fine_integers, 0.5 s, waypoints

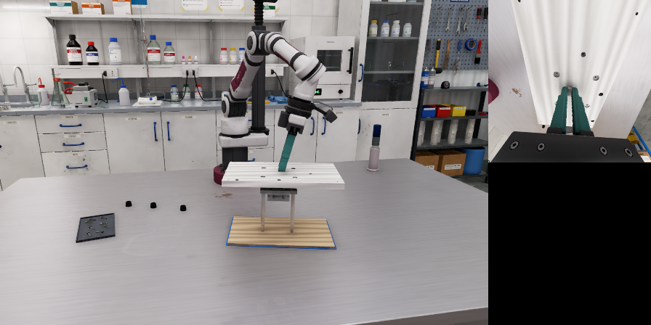R 456 64 192, -6 -24 -97, 97 -24 0, 8. Camera 1274 -168 449, -95 15 -28, 16 99 -1
45574,6366,19160,23441,18317,-2920,751

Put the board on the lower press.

45504,6432,18187,23399,18382,-2924,0
